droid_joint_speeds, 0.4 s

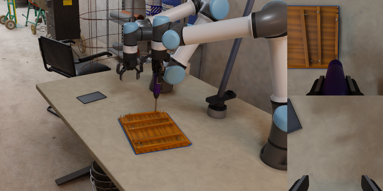R joints -15 -32 142 110 90 -90, 332 -354 910, 0 0 -100, -97 26 0, 83. L joints 55 18 89 106 90 40, 296 -151 977, 0 0 -100, -26 -97 0, 36. Camera 1157 989 1547, -51 -75 -43, -83 55 4

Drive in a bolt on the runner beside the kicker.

[0.00, 0.00, 0.00, 0.00, 0.00, 0.00, 0.03, 0.00, -0.01, -0.02, -0.02, 0.00, 0.00, 0.69]
